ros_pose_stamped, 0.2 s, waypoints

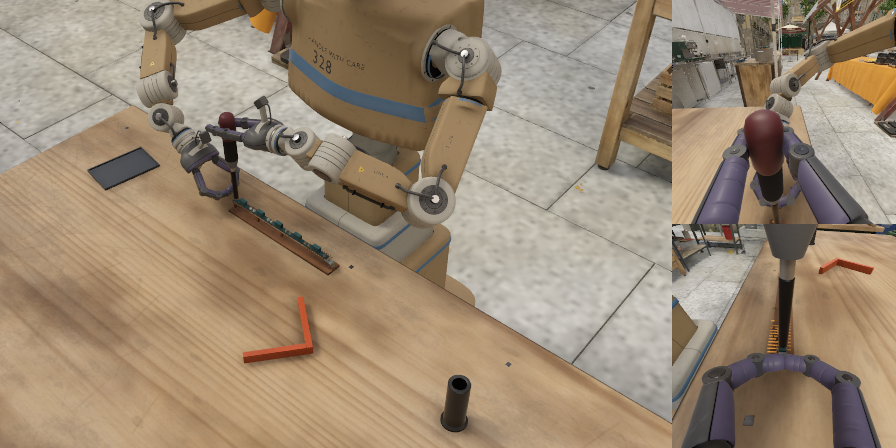R 373 -112 37, 1 86 -50, 100 0 1, 0, tips 0 -6 130, 0 5 130. L 354 -112 228, 0 -99 -17, -100 -1 1, 12, tips 0 -9 149, 0 -38 157. Base. Camera 1220 992 1178, -55 -50 -67, -67 74 -1
right_pose: {position: {x: 0.3731, y: -0.1118, z: 0.0368}, orientation: {x: -0.612, y: -0.614, z: -0.356, w: 0.349}}
right_gripper: {position: 0.0000}
right_thumb: {thumb_x: 0.0000, thumb_y: -0.0064, thumb_z: 0.1296}
right_index: {index_x: 0.0000, index_y: 0.0050, index_z: 0.1302}
left_pose: {position: {x: 0.3538, y: -0.1118, z: 0.2281}, orientation: {x: 0.545, y: -0.535, z: 0.455, w: 0.458}}
left_gripper: {position: 0.0122}
left_thumb: {thumb_x: 0.0000, thumb_y: -0.0092, thumb_z: 0.1495}
left_index: {index_x: 0.0000, index_y: -0.0381, index_z: 0.1572}
base: {forward: 0.0000, left: 0.0000, turn_left: 0.000}

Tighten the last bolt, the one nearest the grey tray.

right_pose: {position: {x: 0.3728, y: -0.1115, z: 0.0374}, orientation: {x: -0.612, y: -0.613, z: -0.355, w: 0.351}}
right_thumb: {thumb_x: 0.0000, thumb_y: -0.0055, thumb_z: 0.1284}
right_index: {index_x: 0.0000, index_y: 0.0013, index_z: 0.1280}
left_pose: {position: {x: 0.3559, y: -0.1140, z: 0.2278}, orientation: {x: 0.579, y: -0.499, z: 0.483, w: 0.428}}
left_gripper: {position: 0.0004}
left_thumb: {thumb_x: 0.0100, thumb_y: -0.0580, thumb_z: 0.1076}
left_index: {index_x: -0.0100, index_y: 0.0216, index_z: 0.1420}
base: {forward: 0.0000, left: -0.0002, turn_left: 0.001}
